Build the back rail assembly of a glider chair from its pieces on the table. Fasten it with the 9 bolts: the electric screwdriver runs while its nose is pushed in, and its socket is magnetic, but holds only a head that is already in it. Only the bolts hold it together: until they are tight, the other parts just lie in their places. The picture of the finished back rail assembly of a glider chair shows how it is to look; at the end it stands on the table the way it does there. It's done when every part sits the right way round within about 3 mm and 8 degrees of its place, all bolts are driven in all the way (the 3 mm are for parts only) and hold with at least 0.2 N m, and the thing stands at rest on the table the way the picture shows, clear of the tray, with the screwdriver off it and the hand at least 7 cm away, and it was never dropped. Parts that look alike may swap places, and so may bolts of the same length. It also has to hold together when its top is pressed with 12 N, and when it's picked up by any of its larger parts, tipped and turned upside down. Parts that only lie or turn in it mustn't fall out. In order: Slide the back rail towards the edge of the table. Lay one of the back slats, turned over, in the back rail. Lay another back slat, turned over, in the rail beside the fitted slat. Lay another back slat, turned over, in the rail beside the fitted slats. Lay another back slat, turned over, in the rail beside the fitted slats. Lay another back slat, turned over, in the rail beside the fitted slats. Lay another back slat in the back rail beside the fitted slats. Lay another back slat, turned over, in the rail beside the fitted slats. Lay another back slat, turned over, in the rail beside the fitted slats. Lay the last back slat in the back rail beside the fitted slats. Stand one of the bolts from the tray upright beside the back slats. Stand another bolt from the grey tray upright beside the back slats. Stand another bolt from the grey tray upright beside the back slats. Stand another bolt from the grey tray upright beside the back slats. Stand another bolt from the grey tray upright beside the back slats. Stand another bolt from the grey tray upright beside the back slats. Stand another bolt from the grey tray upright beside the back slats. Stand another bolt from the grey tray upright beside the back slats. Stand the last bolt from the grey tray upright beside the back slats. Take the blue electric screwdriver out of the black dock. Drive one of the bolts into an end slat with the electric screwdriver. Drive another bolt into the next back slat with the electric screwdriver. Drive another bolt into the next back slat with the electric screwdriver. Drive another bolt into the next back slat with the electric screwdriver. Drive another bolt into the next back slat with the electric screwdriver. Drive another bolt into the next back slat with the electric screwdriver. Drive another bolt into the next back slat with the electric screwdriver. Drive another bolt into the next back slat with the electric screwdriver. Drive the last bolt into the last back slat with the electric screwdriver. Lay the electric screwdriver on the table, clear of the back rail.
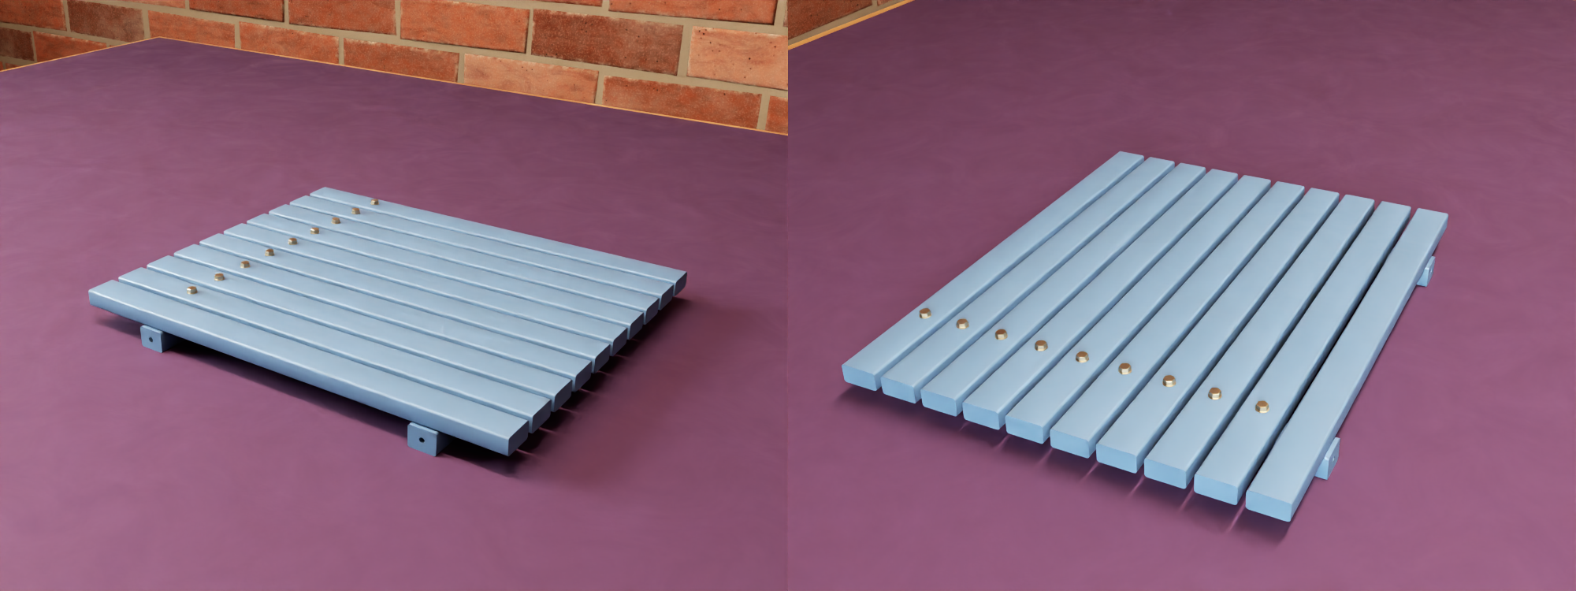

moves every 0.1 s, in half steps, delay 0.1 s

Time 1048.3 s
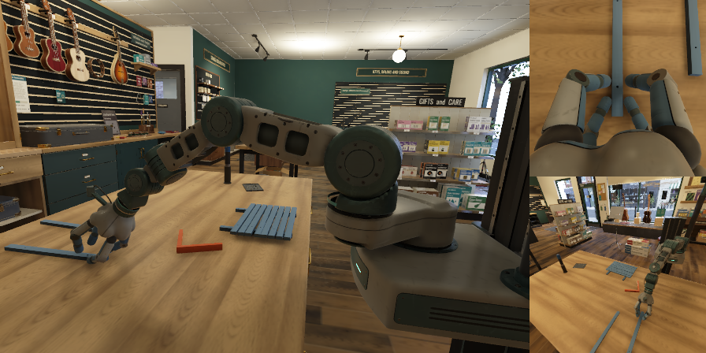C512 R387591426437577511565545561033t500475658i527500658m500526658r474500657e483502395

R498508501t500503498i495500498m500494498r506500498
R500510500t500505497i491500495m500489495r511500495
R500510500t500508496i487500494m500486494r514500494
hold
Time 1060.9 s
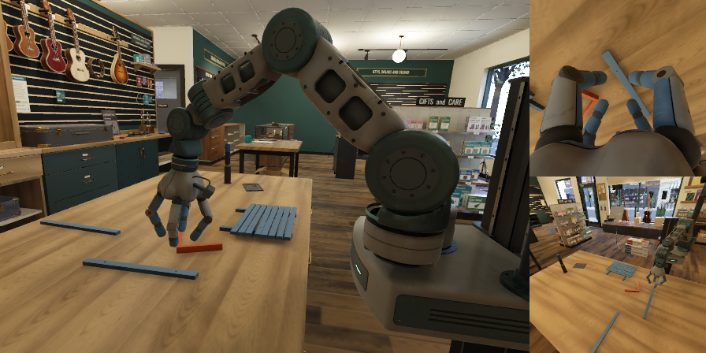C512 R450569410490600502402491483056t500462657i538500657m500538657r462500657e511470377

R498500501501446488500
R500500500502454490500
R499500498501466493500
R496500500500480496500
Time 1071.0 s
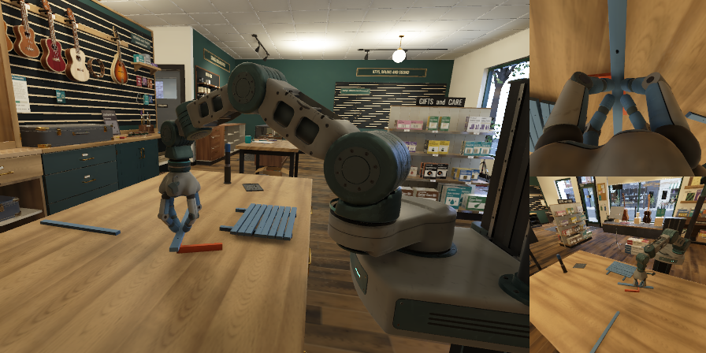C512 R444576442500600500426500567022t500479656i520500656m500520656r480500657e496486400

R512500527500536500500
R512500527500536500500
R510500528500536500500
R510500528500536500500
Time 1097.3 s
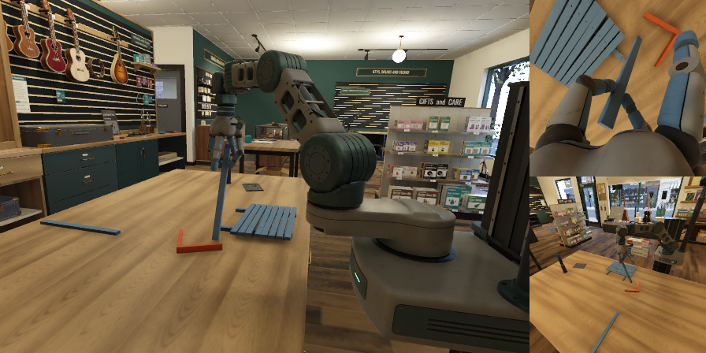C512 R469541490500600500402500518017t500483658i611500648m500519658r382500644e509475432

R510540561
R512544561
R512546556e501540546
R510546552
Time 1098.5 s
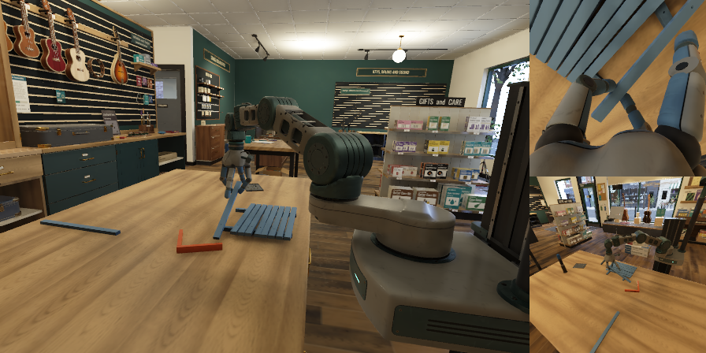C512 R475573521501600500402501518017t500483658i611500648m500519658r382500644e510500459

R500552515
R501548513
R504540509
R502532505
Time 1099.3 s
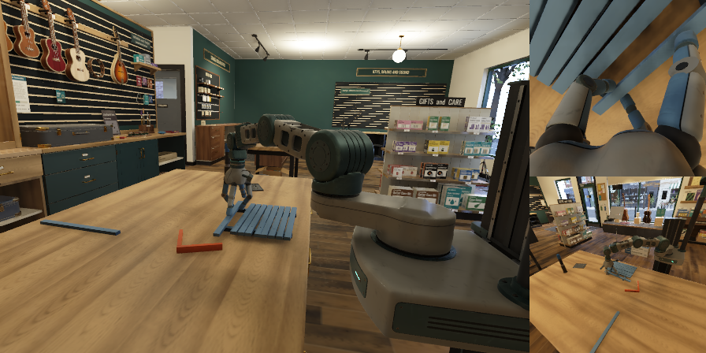C512 R475589525500600500402500518017t500483658i611500648m500519658r382500644e510509463

R498504501
hold
hold
hold
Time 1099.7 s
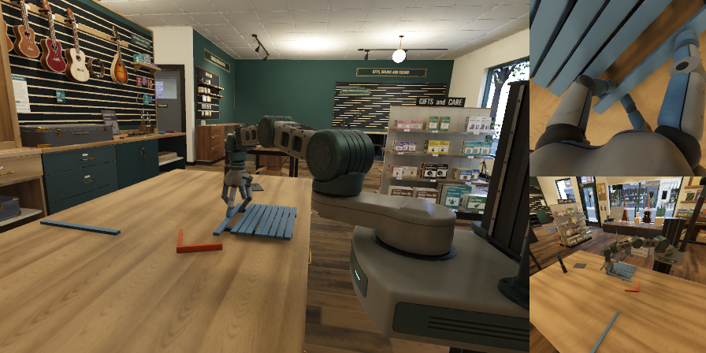C512 R475590525500600500402500518017t500483658i612500648m500519658r382500644e510510464

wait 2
R500502500t500502499m500495498
Rt500501500m500499500
Rt500499500i499500500m500501500
Rt500497500i499500500m500503500
Rt500494499i501500500m500505499
Rt500490499i503500498m500509499r497500497
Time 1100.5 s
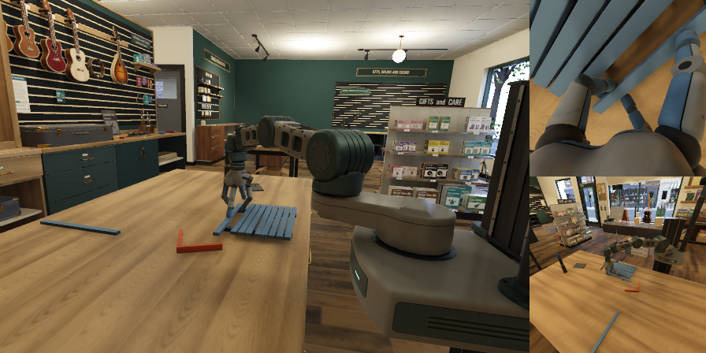C512 R475590525500600500402500518024t500479658i613500647m500522658r382500644e510510464

Rt500493500i507500495m500506500r495500496
Ri508500494m500503500r495500495
Ri510500491
Ri506500495r498500498
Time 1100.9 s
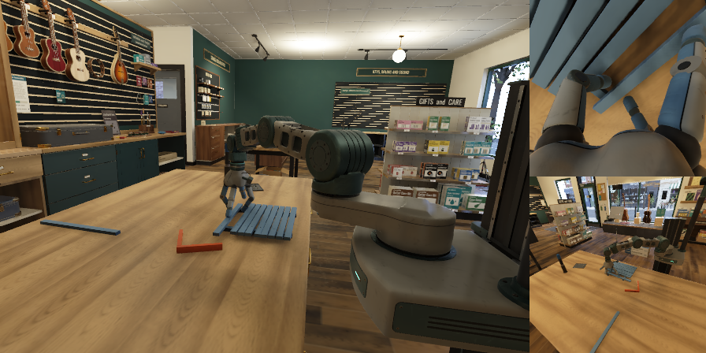C512 R475591525500600500402500518037t500472658i621500641m500528658r378500640e510510463

hold
Rr499500499
hold
Rr499500499
hold
R500498500
R500492500
R499484498
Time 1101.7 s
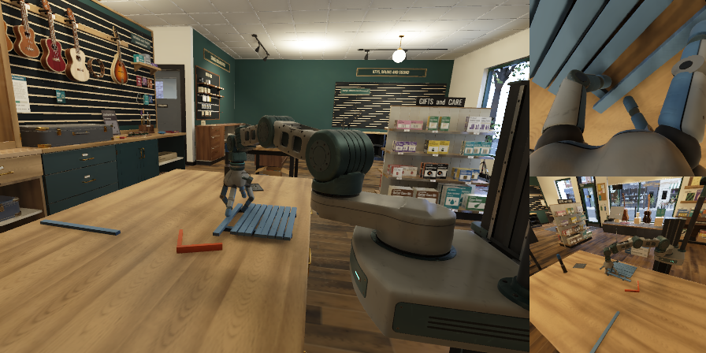C512 R475590525500600500402500518037t500472658i624500638m500528658r376500638e509509463

R499476492500504500500
R497472479500512500500
R496468460500524500500
R490470439500536500500
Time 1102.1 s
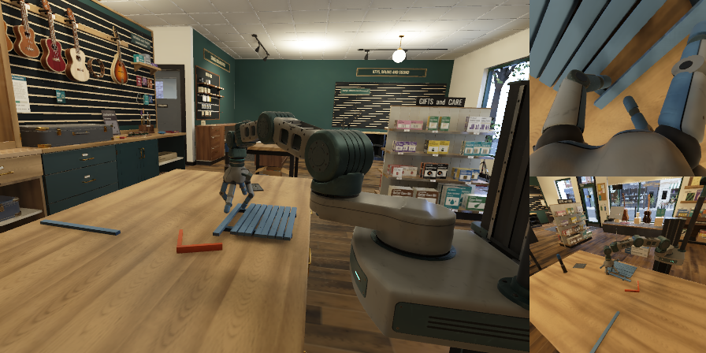C512 R475585522500600500403500524037t500472658i624500638m500528658r376500638e509503458

R485472421500548500500
R483474411499554498500
R483476407499556498500e488458420
R484480411499552498500
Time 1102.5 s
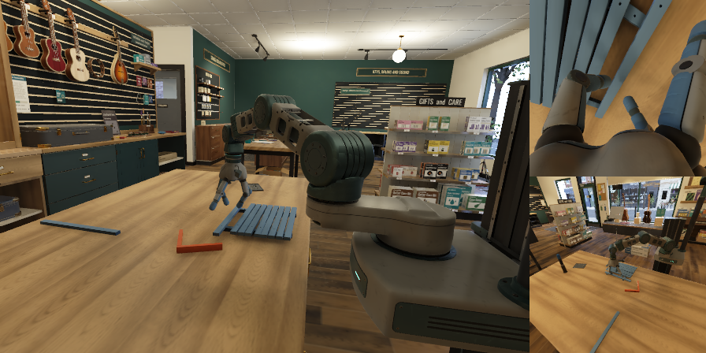C512 R472579505500600501418499557037t500472658i624500638m500528658r376500638e506492442

R486482419497546499500
R488484438498536501500
R494492461500524500500
R496496480499514498500
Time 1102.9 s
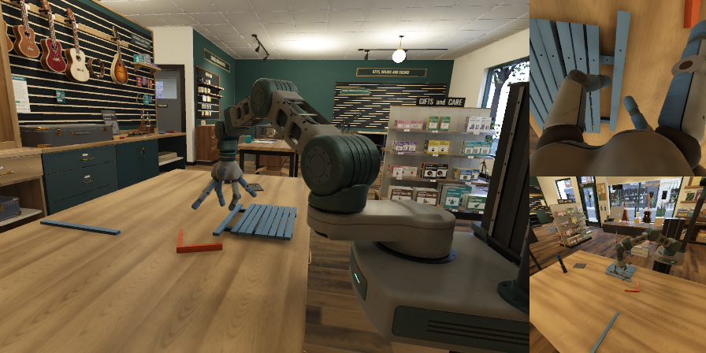C512 R469576488500600501440499580037t500472658i624500638m500528658r376500638e505487431

R499498492
hold
hold
hold
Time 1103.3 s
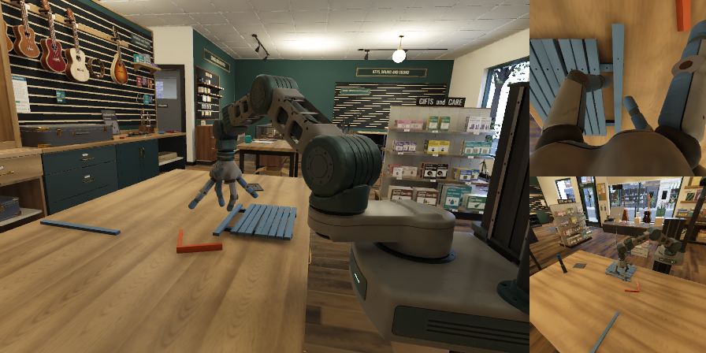C512 R469575487501600500443500582037t500472658i624500638m500528658r376500638e505486430

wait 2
Rt500495502i498500502m500505502r502500502
Rt500477505i490500508m500523505r510500508
Rt500457505i479500515m500542505r521500515
Rt500448499i474500516m500555499r526500516
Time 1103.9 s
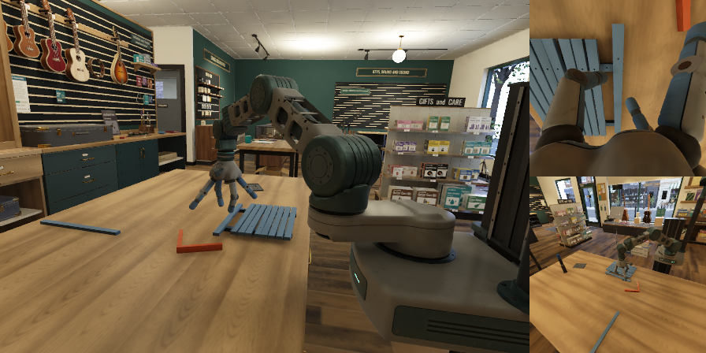C512 R469575487501600500443500582081t500448663i615500646m500548663r385500646e505486430

Rt500461495i479500512m500543496r521500512
Rt500477494m500528494
hold
hold
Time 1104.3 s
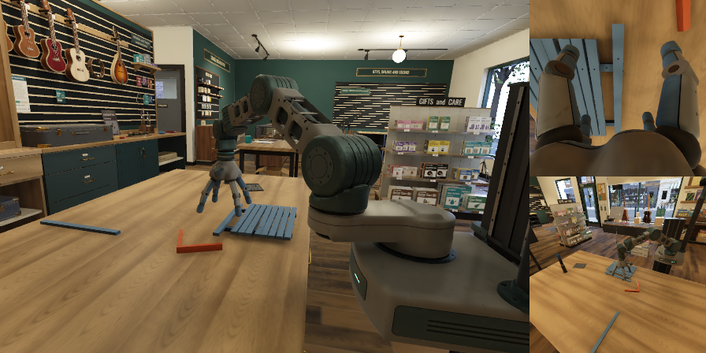C512 R469575487501600500442500582161t500408658i595500657m500592658r405500657e505486430

Ri499500500m500502499r501500500
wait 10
Rt500507500i493500500m500493500r507500500
R500502500t500512500i488500500m500488500r512500500
R499502503t500511500i489500500m500488500r512500500
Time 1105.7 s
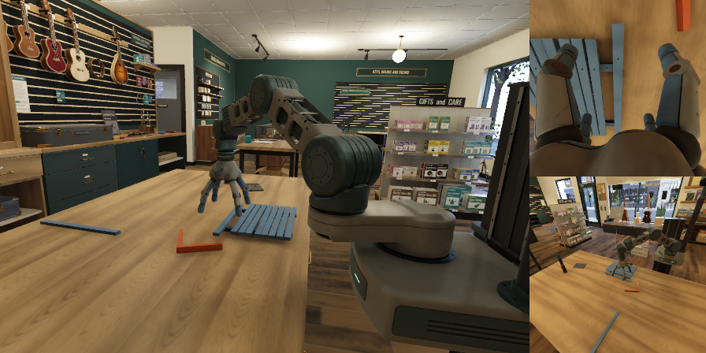C512 R469576487501600500442500582154t500414658i587500658m500587658r413500658e505486430

R500504504t500511500i489500500m500489500r511500500
R502508504t500511500i489500500m500489500r511500500
R502510505t500511500i489500500m500489500r511500500
R502510505t500511500i489500500m500489500r511500500
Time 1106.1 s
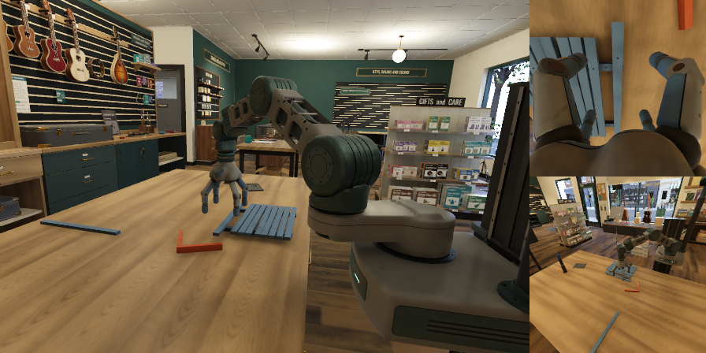C512 R469577488501600500442500582126t500429658i574500658m500573658r427500658e505487431

R501510506t500511500i489500500m500489500r511500500
R501510506t500511500i489500500m500489500r511500500
R502510505t500511500i489500500m500489500r511500500
R502510505t500511500i489500500m500489500r511500500
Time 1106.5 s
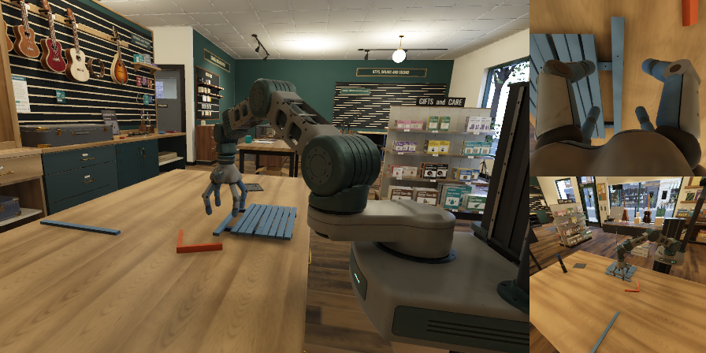C512 R469579490501600500443500582099t500443658i561500658m500560658r440500658e505489433

R502508504t500512500i489500500m500489500r511500500
R500508504t500512500i488500500m500488500r512500500
R501510506t500513499i488500499m500488499r512500499
R501510506t500506499i487500499m500487499r513500499
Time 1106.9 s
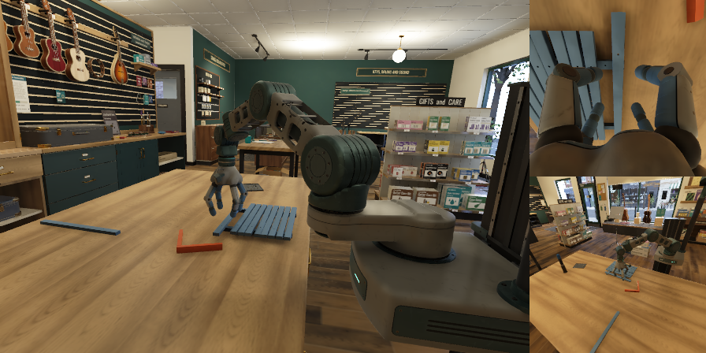C512 R469581491501600500443500582070t500458658i547500658m500547658r453500658e505490434

R501510506t500505500i494500500m500494500r506500500
R502512504t500502500i495500500m500495500r505500500
R502516504i497500499m500497499r503500499
R501520502t500506498i490500497m500490497r510500497
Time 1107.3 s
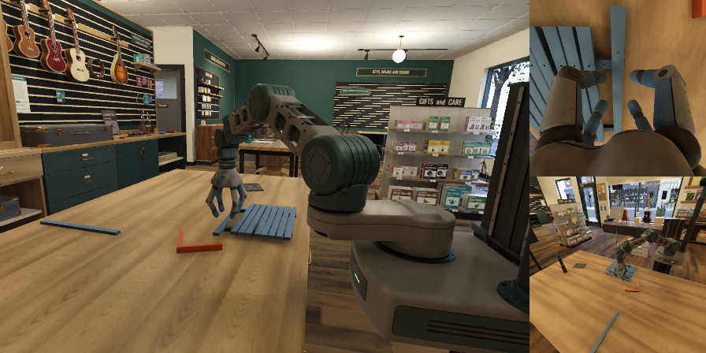C512 R470584492501600500442500582058t500462657i539500657m500539657r461500657e504491435

R500520500t500510497i485500496m500485496r515500496
R500518500t500508498i489500497m500489497r511500497
R500514500t500495501i506500502m500506502r494500502
R500510500t500492502
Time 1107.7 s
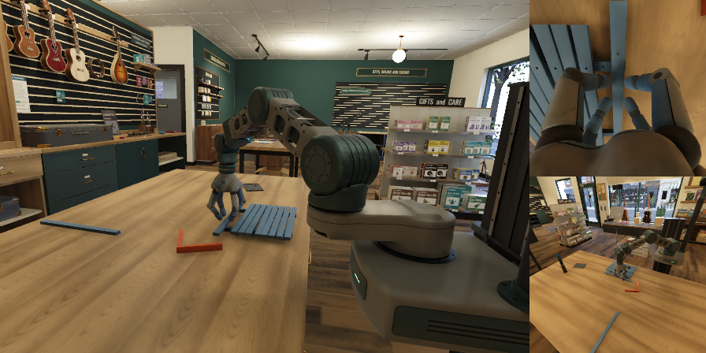C512 R470588492501600500442500582040t500469655i529500655m500528654r472500655e504493436

Rt500493502i509500503m500509503
R500502500
hold
R500500500
hold
